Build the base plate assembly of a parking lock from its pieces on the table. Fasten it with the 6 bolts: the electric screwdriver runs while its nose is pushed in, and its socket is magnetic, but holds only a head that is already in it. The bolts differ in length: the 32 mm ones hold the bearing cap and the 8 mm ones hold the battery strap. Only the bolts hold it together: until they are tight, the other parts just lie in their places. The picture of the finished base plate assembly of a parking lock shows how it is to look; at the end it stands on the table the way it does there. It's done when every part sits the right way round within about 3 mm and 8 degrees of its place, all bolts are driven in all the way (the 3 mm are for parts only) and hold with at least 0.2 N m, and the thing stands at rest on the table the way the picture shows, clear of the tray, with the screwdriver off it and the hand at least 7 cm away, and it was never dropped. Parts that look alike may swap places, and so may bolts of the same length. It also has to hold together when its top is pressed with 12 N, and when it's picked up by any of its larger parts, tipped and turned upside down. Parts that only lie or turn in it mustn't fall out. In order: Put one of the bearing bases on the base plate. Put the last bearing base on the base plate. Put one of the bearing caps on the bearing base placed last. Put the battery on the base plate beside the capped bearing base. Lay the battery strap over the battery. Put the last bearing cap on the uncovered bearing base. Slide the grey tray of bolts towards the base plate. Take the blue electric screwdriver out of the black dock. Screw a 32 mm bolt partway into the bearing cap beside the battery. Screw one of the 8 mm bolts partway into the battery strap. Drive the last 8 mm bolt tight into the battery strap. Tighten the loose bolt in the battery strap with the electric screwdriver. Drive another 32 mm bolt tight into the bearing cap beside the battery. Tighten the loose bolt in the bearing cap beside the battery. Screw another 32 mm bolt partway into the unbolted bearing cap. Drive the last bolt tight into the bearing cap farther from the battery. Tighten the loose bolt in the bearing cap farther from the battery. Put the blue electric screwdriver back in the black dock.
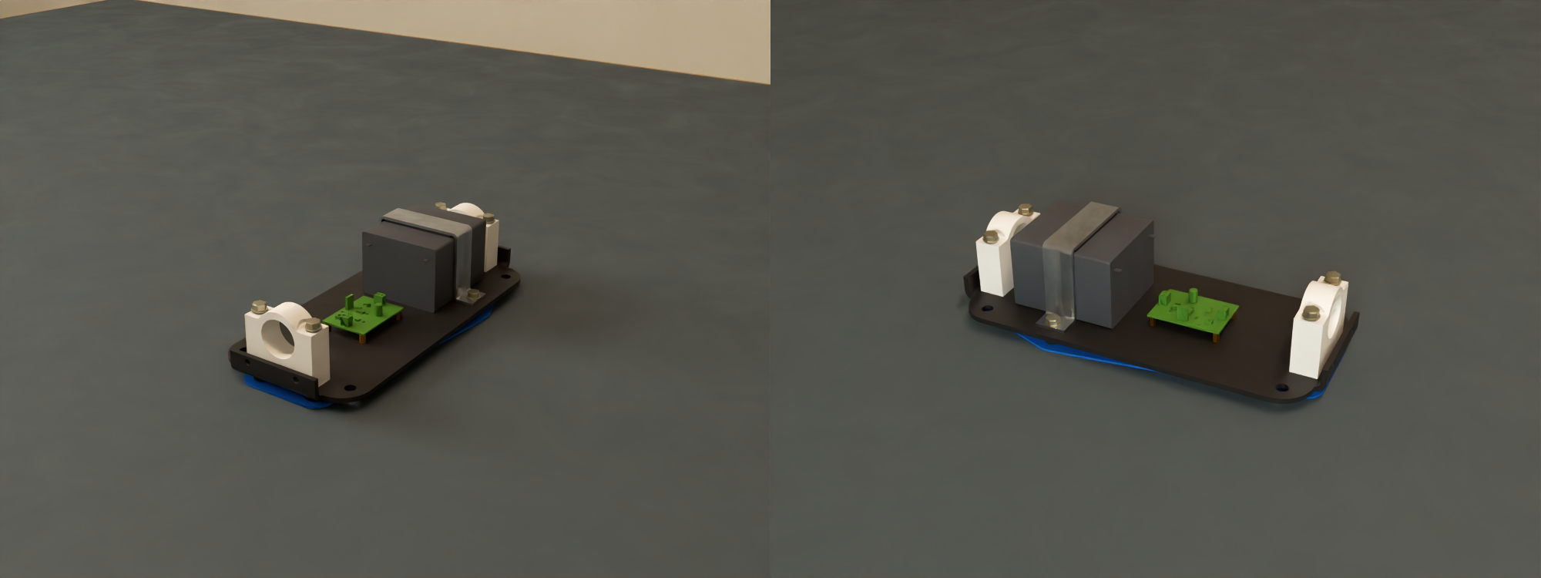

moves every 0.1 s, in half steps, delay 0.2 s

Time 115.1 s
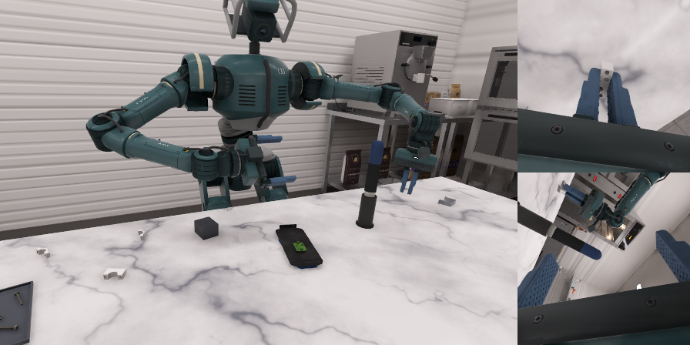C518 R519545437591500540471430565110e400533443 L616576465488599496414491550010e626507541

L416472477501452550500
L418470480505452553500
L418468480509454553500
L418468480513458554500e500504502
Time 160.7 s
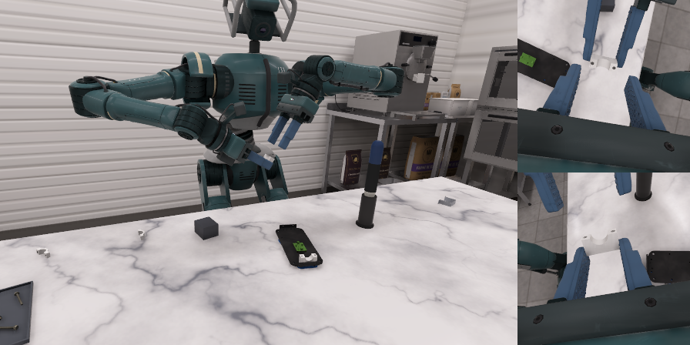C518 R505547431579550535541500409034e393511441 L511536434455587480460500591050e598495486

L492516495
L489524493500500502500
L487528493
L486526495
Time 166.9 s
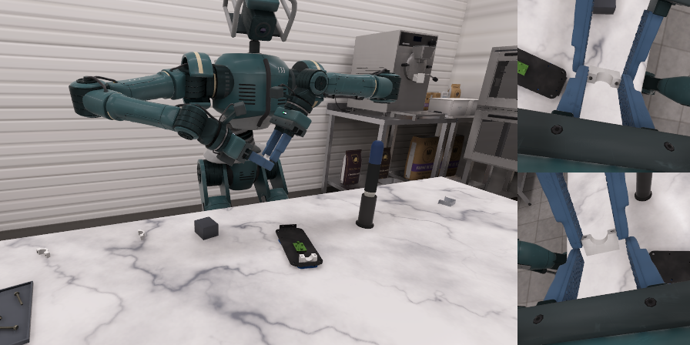C518 R505547431579550535541500409048e393511441 L507544432454587480460500591034e595499484

R473484487
R459480484498500502505
R448488479495500508500 L504496500500498500500
R438500476493498513500 L508496501504492498500
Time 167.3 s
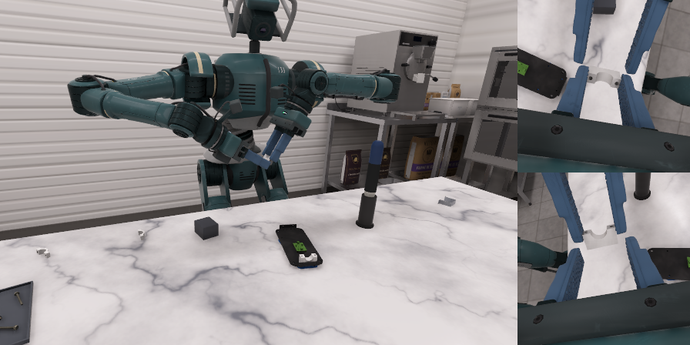C518 R502545430579550535541500409048e391510443 L507544432454587480460500591034e595499484

R426518474488496523497 L515502495512482497500
R416534473483496530500 L519514490519472494500
R412542471480496534500 L522532484525458490500
R412546471478496538500 L522544478529446489500
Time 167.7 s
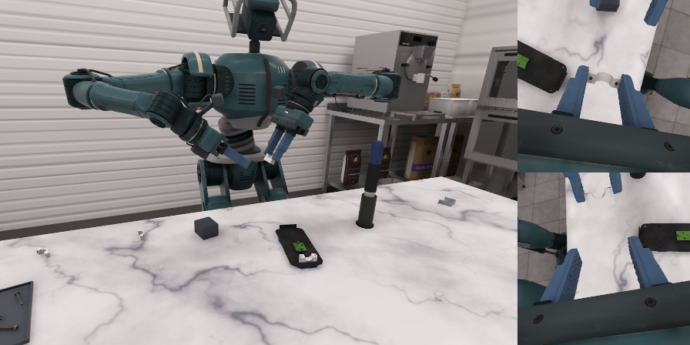C518 R488546425573561533542498409051e386507448 L508544431456588480453496588034e595498484

R411548471478496538500 L523552476531442487500
R409546471480496538500 L521552476530440485500
R409546469480496538500 L521552476526438483500
R411544469480494538500 L523550476522438482500
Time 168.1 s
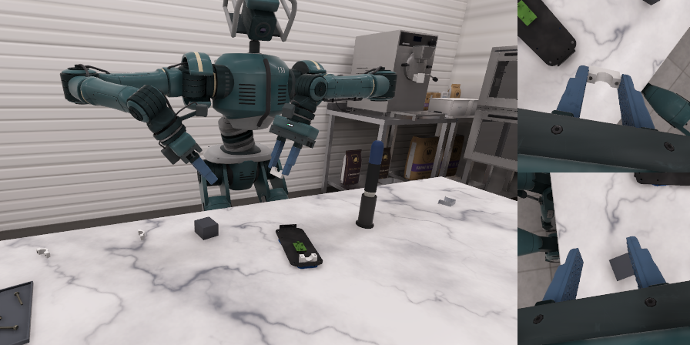C518 R468555418552582523545496411050e382504453 L513553427470595487423485562034e589497480

R411542469480494538500 L523550476520438482500
R411542469482494538500 L521550476518438482500
R418542472484496537500 L516550480514448483500
R430540475485496531500 L514550483507460487500
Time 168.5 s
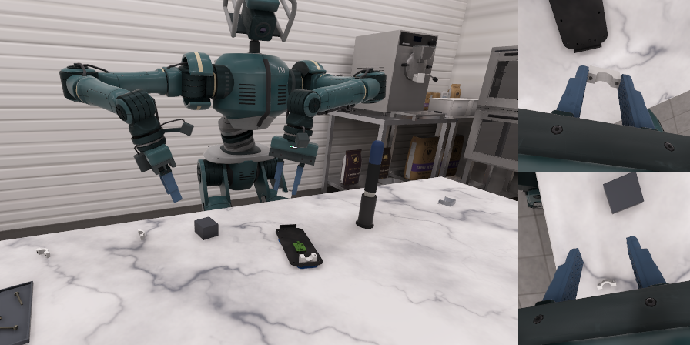C518 R448565412525596511550497413050e379504456 L518564422488599495402489517034e579499475

R451538483490496521500 L509546491505476490500
R473534491495498514500 L505538494502488496500
R488524495 L500528498
R498514498 L500516498
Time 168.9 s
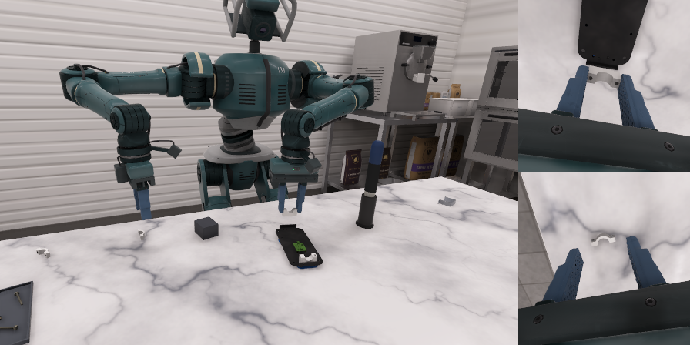C518 R432575406501600501553500415050e379505457 L521576418500600501401500484034e570505471

R500506500 L500506500
hold
hold
hold
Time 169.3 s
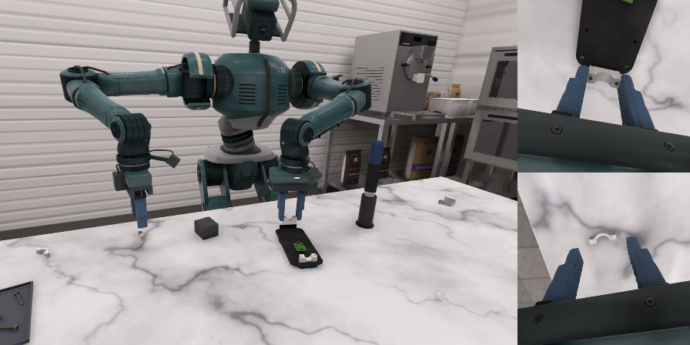C518 R431578406500600500553500415050e379505457 L521579418500600501401500483034e570506471

L500500500
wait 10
L500502500
L500508500
L500514498
L500516498
L500514498
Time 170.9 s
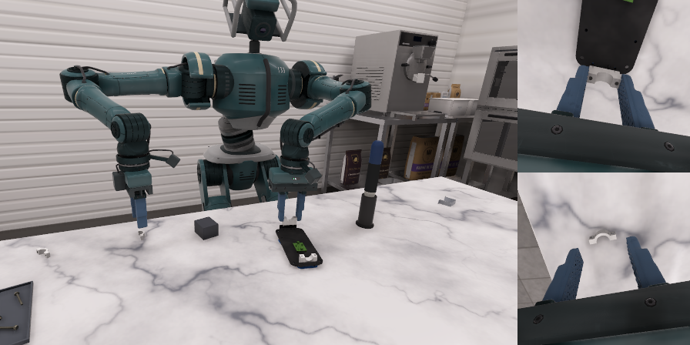C518 R432578406500600500553500415050e379505457 L521580418500600501401500483034e570506471

L500512500
L500508500
L500506500
hold
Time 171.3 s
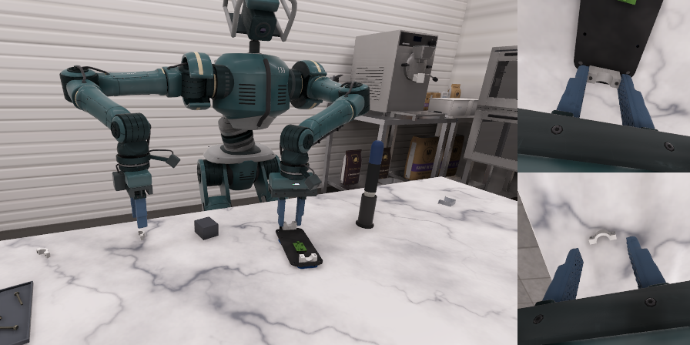C518 R432578406500600500553500415050e379505457 L521583417500600501401500483034e569508471

hold
R500502500
hold
hold
hold
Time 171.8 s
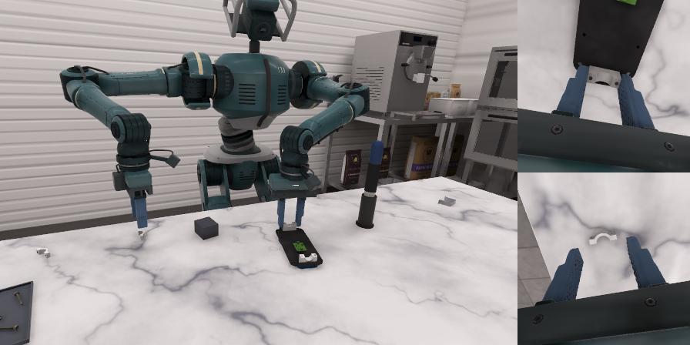C518 R432578406500600500553500415050e379505457 L521584417500600501401500483034e569508471

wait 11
L500502500500500498514
L500502500500500498510
L500502500500500500500
hold
L500498500
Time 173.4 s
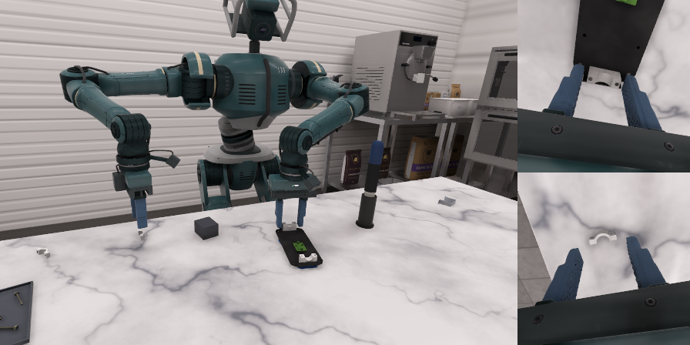C518 R432578406500600500553500415050e379505457 L521584417500600501401500483044e569508471

L500488500
L500476500
L500464500
L500458500
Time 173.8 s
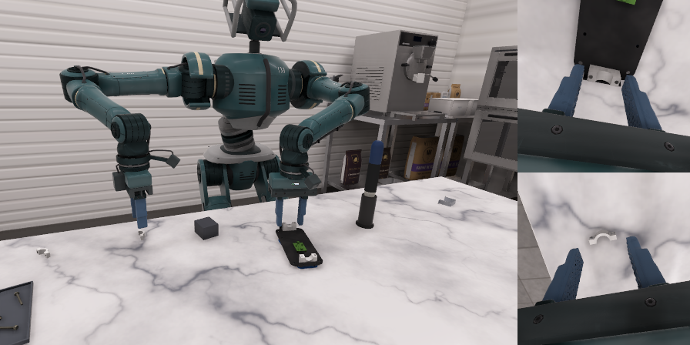C518 R432578406500600500553500415050e379505457 L521581417500600501401500483044e569507471

L500464502
L500476500
hold
L500498500
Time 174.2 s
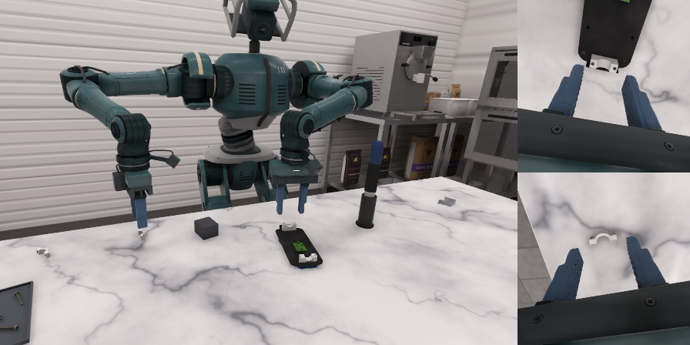C518 R432578406500600500553500415050e379505457 L521574417500600500401500483044e570503471

hold
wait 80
R500508500
R498516502
R498526502500502500500
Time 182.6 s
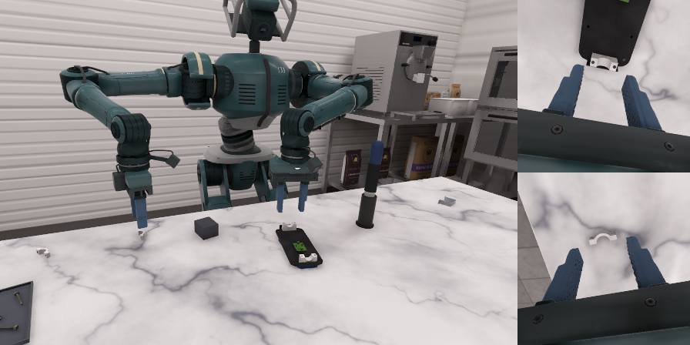C518 R432578406500600500553500415050e379505457 L521573417500600501401500483044e571503471

R498532500
R500532500
R500526500
R500518502
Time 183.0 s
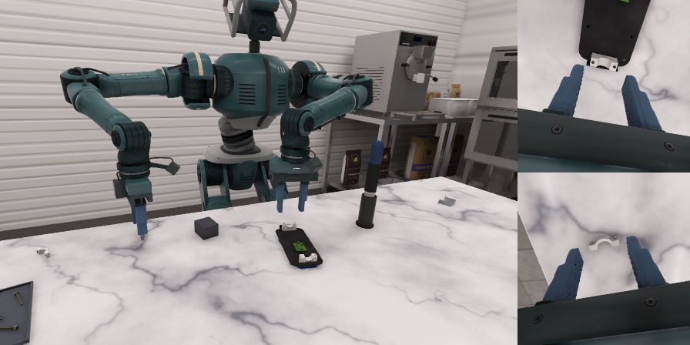C518 R431583406500600500553500415050e380506456 L521573417500600501401500483044e571503471

R500510502
R500504500
hold
R500500498500500500460
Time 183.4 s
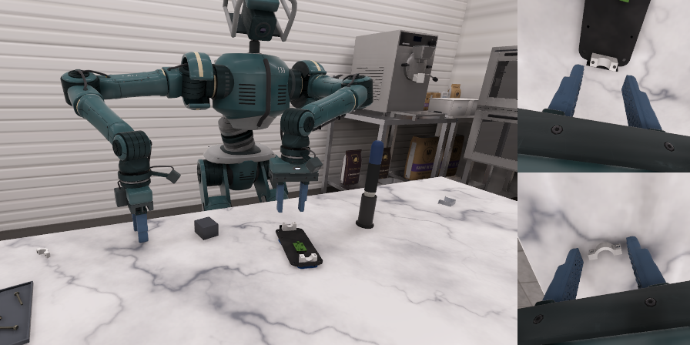C518 R431588406500600500553500415050e380507455 L521573417500600501401500483044e571503471

R500500500500500500460
R500500500500500500460
R500500500500500500460
hold
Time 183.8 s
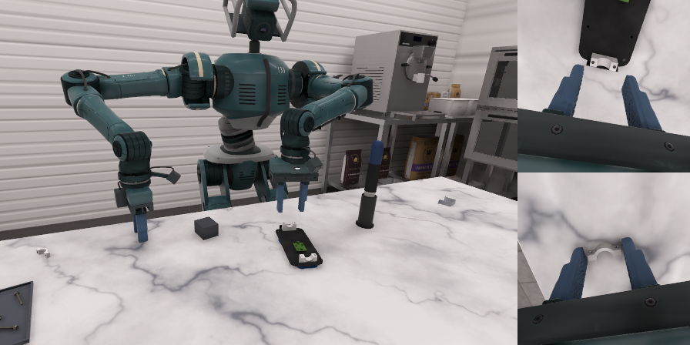C518 R431588406500600500553500415034e380507455 L521573417500600501401500483044e571503471

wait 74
R500498500
R500490500
R502478500
R508466503502500498500
R521456508507498493500
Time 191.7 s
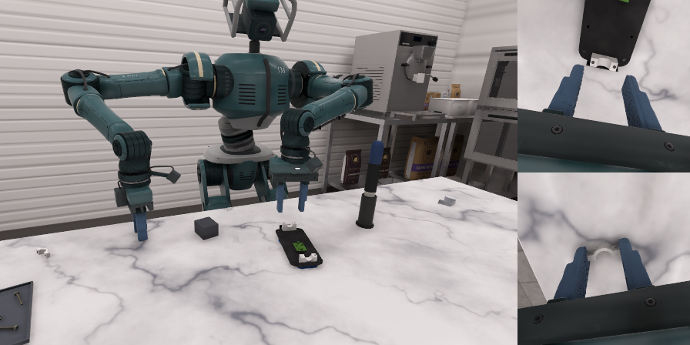C518 R431586406500600500553500415034e380507456 L521573417500600501401500483044e571503471

R547454517513496487500
R568456525518494480500 L500496500
R585458531523494474500 L500488502500498502500
R595458534525494472500 L497472508495492506482
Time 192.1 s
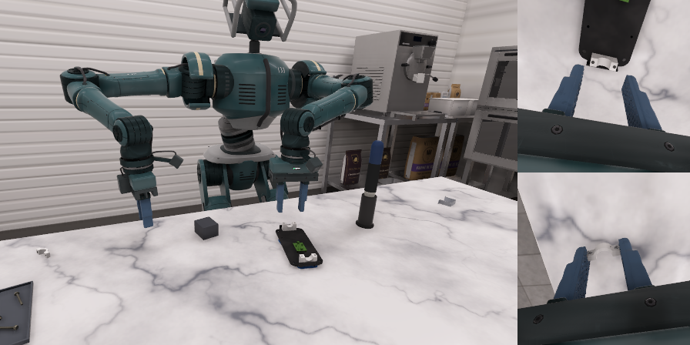C518 R439577409507599507554502416034e381506454 L521573417500600501401500483044e571502471

R597458534525492470500 L490450517491484511500
R595460534525492470500 L487432529488476517500
R595460534525492470500e532508467 L482420538484468522500
R595458532523494468500 L479414544483464526500
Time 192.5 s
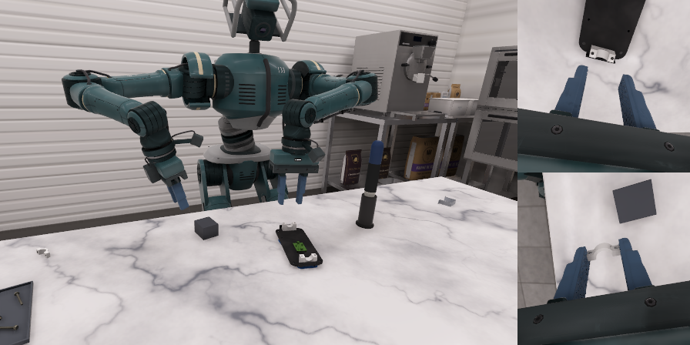C518 R459567416527593526560505420034e387509447 L519565420494600496404493474028e579497474

R595456532523494468500 L477412546485464531500
R595456534523494468500 L477414544485464533500
R597456534523494468500 L478422540487466531500
R593456532523494468500 L479438532491470529500
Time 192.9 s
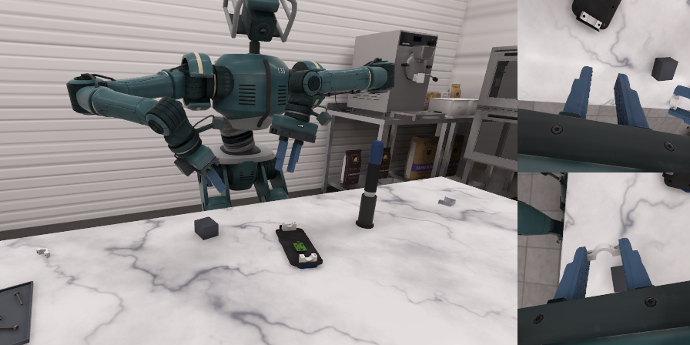C518 R480558423545578544565505424034e394512440 L515546430477595479418469452026e593489483

R586458529521496470500 L480468518496480522500
R572466525517498476500 L483492506497488514500
R551474517512498481500 L488506499
R531484509507498489500 L494512495
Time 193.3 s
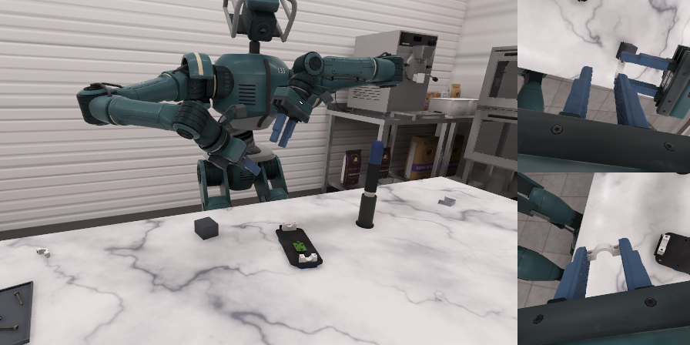C518 R500549430559557557569501427034e403517435 L511535436465588467436452441026e598488487

R514494503505500494500 L496510496
hold
L500500500
hold
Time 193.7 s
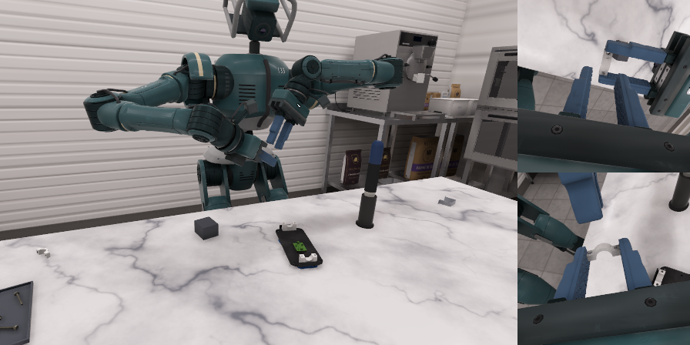C518 R506546432562550560570500428034e406519434 L509537435464587466437450440026e597489486

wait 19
L498502498
L496506496
L495514493
L491524491500500502500e493506491
